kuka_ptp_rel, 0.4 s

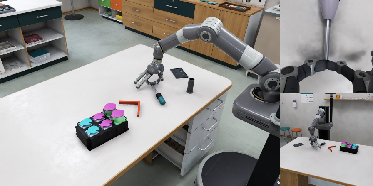R joints -21 55 -25 78 20 58 -91, 736 105 20, 8 13 -99, 51 84 16, 0, tips 0 -11 158, 30 113 167, 0 7 160, -30 112 167. Torso joints 681. Base. Camera -129 1197 915, 55 -61 -57, -74 -67 1

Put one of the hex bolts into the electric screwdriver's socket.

PTP_REL {A1 7.65, A2 -3.74, A3 7.78, A4 7.46, A5 12.87, A6 -8.77, A7 -11.53}
